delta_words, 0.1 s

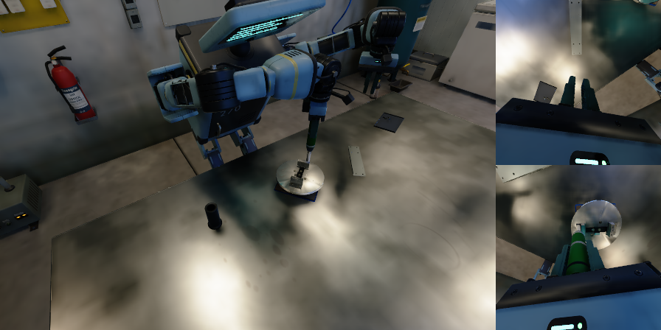R 195 472 669, -1 100 0, -22 0 -98, 29. L 418 408 820, 0 100 0, -91 0 42, 13. Base. Camera 674, -4 68 73, 100 5 0

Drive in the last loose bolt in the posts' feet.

R down 3 tipaway 0 close 29 L right 1
